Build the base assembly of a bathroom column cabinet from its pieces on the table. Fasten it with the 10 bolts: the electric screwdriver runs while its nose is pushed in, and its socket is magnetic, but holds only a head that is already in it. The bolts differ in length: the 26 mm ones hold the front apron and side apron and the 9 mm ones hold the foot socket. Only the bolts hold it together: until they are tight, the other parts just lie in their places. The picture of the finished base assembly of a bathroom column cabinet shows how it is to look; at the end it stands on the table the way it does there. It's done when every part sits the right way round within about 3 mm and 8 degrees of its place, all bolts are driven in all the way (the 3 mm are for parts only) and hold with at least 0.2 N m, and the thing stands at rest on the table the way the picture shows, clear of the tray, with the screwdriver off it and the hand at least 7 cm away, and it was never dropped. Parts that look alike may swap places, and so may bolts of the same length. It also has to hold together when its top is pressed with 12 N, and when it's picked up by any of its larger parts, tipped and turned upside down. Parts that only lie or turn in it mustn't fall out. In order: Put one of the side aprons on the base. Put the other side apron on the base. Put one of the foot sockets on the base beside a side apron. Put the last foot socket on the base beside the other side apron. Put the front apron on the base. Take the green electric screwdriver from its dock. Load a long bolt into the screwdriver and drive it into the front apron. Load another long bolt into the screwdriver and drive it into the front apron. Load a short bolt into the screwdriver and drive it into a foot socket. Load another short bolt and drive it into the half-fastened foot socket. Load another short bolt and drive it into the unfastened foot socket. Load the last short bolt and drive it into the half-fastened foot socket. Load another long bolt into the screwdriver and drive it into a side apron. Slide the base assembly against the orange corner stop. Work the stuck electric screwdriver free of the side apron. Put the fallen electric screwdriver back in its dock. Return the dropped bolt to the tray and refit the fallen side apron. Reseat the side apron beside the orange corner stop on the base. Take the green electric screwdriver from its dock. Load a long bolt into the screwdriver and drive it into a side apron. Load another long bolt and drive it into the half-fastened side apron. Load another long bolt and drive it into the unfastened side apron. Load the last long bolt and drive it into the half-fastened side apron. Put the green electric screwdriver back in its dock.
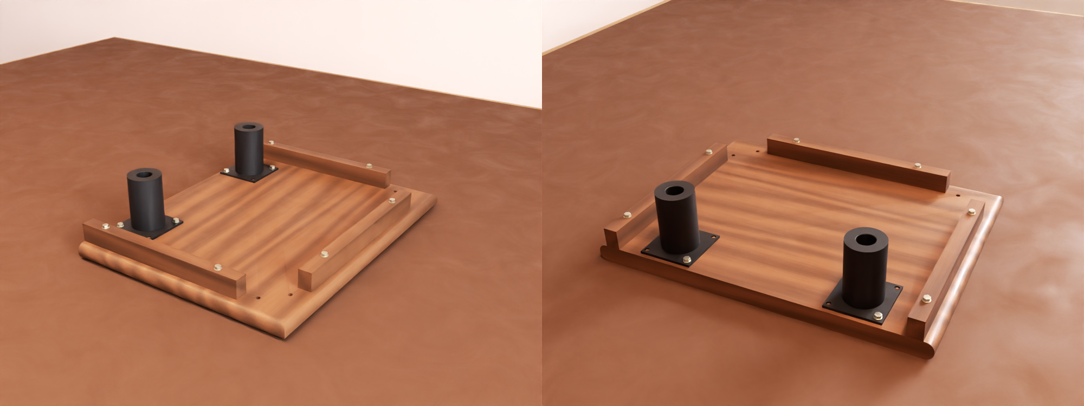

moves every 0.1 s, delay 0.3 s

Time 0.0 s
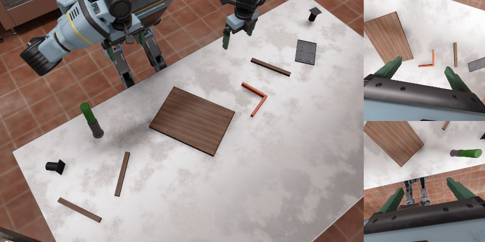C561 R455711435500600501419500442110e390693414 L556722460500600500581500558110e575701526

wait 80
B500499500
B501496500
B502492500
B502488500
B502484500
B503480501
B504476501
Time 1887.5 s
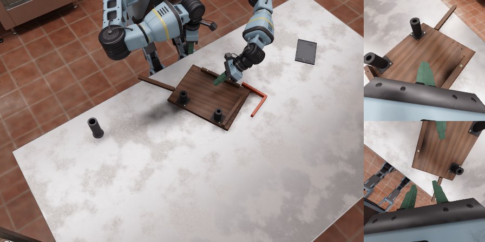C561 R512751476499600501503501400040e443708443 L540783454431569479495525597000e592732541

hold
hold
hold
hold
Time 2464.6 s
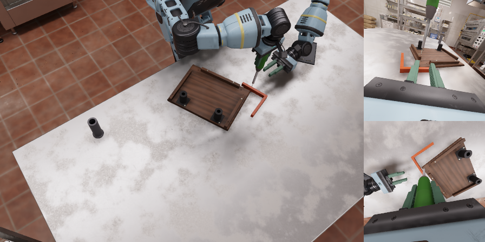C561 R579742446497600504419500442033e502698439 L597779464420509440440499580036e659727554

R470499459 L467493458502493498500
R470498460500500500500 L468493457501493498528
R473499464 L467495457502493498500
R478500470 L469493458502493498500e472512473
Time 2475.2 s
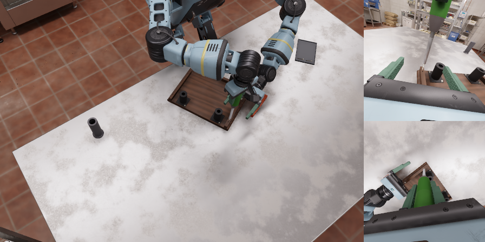C561 R554747409497600504419500442033e484702436 L559777415438519424423499563100e624737520

R499502501
hold
hold
R500499501
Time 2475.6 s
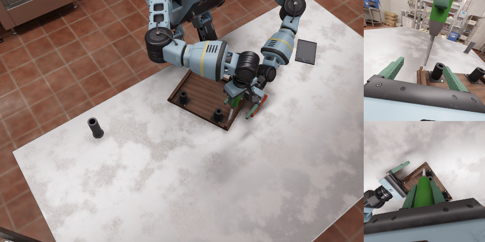C561 R553750409497600504419500442033e483703436 L559777415438519424423499563100e624737520

hold
hold
hold
hold
hold
R500499500
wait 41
R501499499
hold
hold
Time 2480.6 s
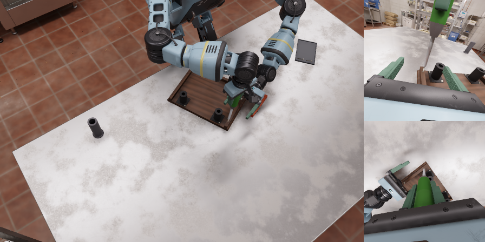C561 R553750409497600504419500442033e483703436 L559777415438519424423499563100e624737520

R500499500
R500500499
R500501499
R500502500
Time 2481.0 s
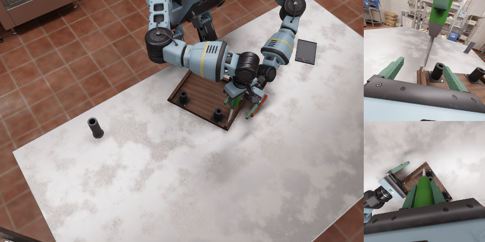C561 R553750409497600504419500442033e484703436 L559777415438519424423499563100e624737520

R500503500499500499500
R500504500
R500504500
R500504500
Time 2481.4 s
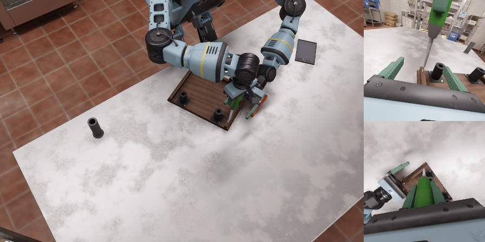C561 R553751409498600504419500442033e483704436 L559777415438519424423499563100e624737520

R499505500
R499505500
R500504500
R500504499
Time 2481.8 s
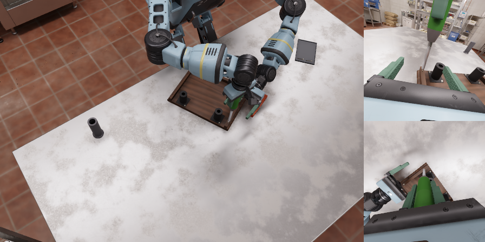C561 R553754409498600504419500442033e483705436 L559777415438519424423499563100e624737520

R500499500
hold
hold
hold
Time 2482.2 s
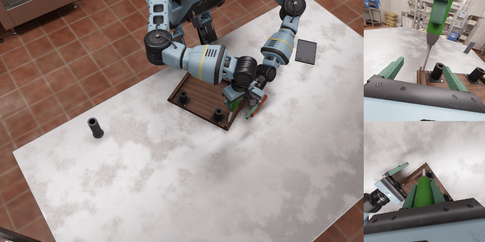C561 R553755409498600504419501442033e483705436 L559777415438519424423499563100e624737520

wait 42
R500499499
hold
R501499499
hold
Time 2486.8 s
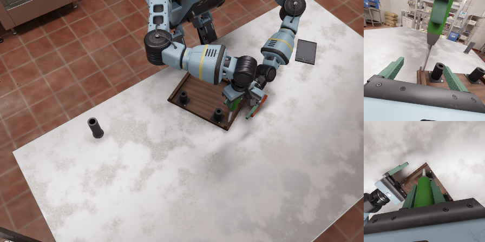C561 R553755409498600504419501442033e483705436 L559777415438519424423499563100e624737520

hold
hold
hold
hold
